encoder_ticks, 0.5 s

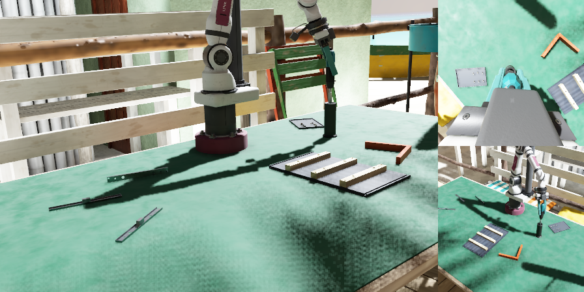R joints -68 5 120 -20 41 14, 166 345 219, 21 26 -94, 77 -63 0, 27. Camera 1165 -851 396, -78 56 -26, 60 80 -5
1273,2107,3415,1819,2519,2205,27

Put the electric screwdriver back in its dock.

1276,2165,3462,1821,2399,2272,0
